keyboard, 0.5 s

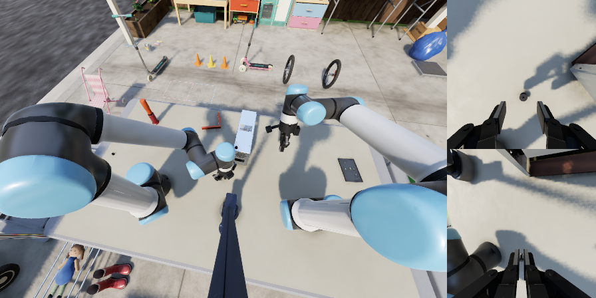R 299 659 378, 3 92 -39, 18 38 91, 6. L 6 785 272, -1 100 0, 82 0 57, 50. Camera 846, 0 87 49, 100 0 0

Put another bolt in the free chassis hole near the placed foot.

R> a96 r25 w15 i9 e14 l11 x6
